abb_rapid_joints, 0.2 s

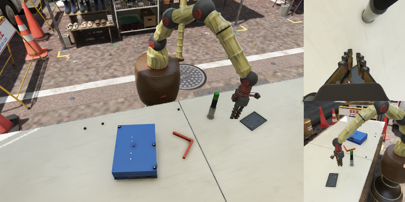R joints -32 33 24 78 -1 45 138, 589 346 81, 1 -1 -100, -96 27 -1, 11. Torso joints 176. Base. Camera 1221 -277 961, -70 13 -70, 22 98 -4
MoveAbsJ [-31.9,32.6,23.9,78.4,-0.7,44.9,138.2], vmax, fine, tool0;
g_MoveTo 10.6;
Set_torso [176.3];
Set_base [0.0,0.0,0.0];

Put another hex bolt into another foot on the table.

MoveAbsJ [-35.8,36.2,22.9,74.6,-0.1,46.1,149.1], vmax, fine, tool0;
